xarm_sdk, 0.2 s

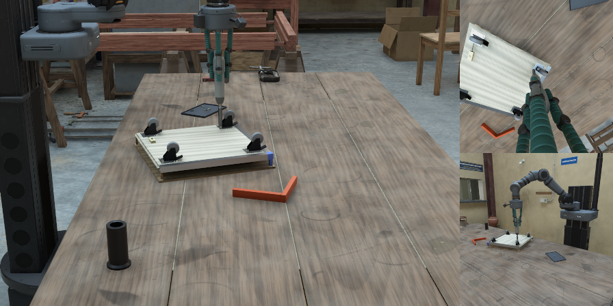R 573 -249 206, 1 2 -100, 2 100 2, 33. Base. Camera 598 -2219 649, 0 94 -33, 100 0 -1
arm.set_servo_cartesian([572.7, -249.3, 206.3, 179.0, 0.5, 178.9])
arm.set_gripper_position(219)
base.move(0.0, 0.0, 0.0)

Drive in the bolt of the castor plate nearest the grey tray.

arm.set_servo_cartesian([574.7, -250.2, 206.3, 178.7, 0.0, 178.9])
arm.set_gripper_position(129)
